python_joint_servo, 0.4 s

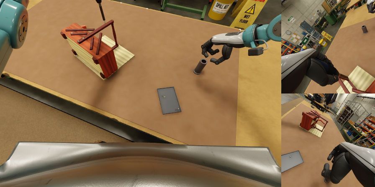R joints 40 53 -24 108 73 -75 -1, 489 -270 971, -8 11 -99, 82 57 0, 5, tips 18 33 106, 18 62 107, 6 44 74. L joints 91 13 -36 38 60 -80 -36, 698 179 1114, 8 2 -100, -68 74 -4, 24, tips 20 -18 125, 25 -58 126, 6 -55 126. Torso joints 318. Base. Camera 128 1 1354, 46 1 -89, 2 -100 0
right.servo_j([0.700, 0.933, -0.424, 1.878, 1.278, -1.308, -0.017])
right.gripper.move(0.005)
right.move_thumb(0.018, 0.033, 0.106)
right.move_index(0.018, 0.062, 0.107)
right.move_middle(0.006, 0.044, 0.074)
left.servo_j([1.588, 0.227, -0.621, 0.660, 1.050, -1.394, -0.620])
left.gripper.move(0.024)
left.move_thumb(0.020, -0.018, 0.125)
left.move_index(0.025, -0.058, 0.126)
left.move_middle(0.006, -0.055, 0.126)
torso.move(0.318)
base.move(0.000, 0.000, 0.000)

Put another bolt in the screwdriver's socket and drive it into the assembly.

right.servo_j([0.711, 0.923, -0.433, 1.876, 1.269, -1.315, -0.009])
right.move_thumb(0.018, 0.033, 0.107)
right.move_middle(0.006, 0.043, 0.074)
left.servo_j([1.595, 0.226, -0.618, 0.636, 1.053, -1.391, -0.637])
left.gripper.move(0.009)
left.move_thumb(0.020, -0.037, 0.121)
left.move_index(0.023, -0.051, 0.123)
left.move_middle(0.005, -0.043, 0.119)
base.move(0.004, 0.007, 0.005)
